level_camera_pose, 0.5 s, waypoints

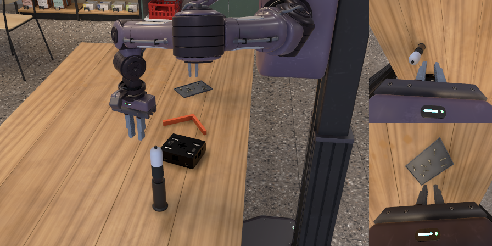R 17 794 1648, 0 100 0, 100 0 1, 15. L -147 643 968, 0 100 0, -90 0 43, 20. Base. Camera 896, -1 53 85, 100 3 0
R504699662500600500600500501015 L463661492500600500410500543020 B500500500

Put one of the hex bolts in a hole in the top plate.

R504703672505599485599498516015
